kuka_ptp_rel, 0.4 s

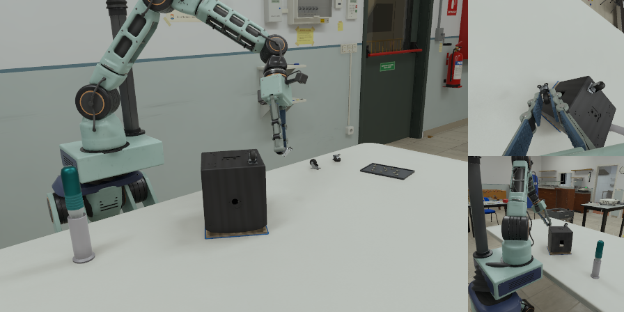R joints -52 32 -4 91 -35 59 38, 495 318 940, 42 -30 -85, 39 -79 48, 19. Torso joints 280. Base. Camera 1262 -368 1216, -79 55 -28, 58 81 -5

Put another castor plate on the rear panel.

PTP_REL {A1 3.70, A2 -2.80, A3 2.64, A4 0.69, A5 -1.64, A6 1.14, A7 -17.96}
GRIP(0.0)
